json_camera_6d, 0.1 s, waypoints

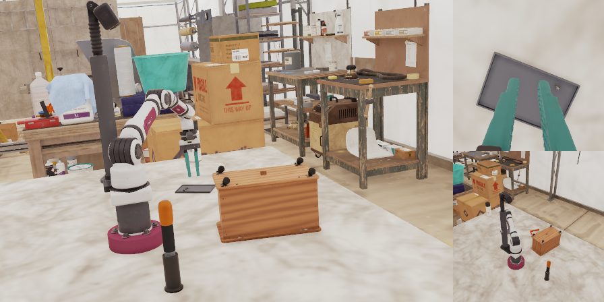R -131 90 2025, 13 99 4, -99 13 -2, 22. Camera 608, -8 -97 -22
{"arm": {"position": [-0.131, 0.090, 2.025], "rotation": [0.028, 0.041, -0.999, -0.991, 0.128, -0.022], "gripper": 0.022}}

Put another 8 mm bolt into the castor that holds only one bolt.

{"arm": {"position": [-0.146, 0.105, 2.042], "rotation": [0.104, 0.039, -0.994, -0.987, 0.126, -0.099], "gripper": 0.022}}
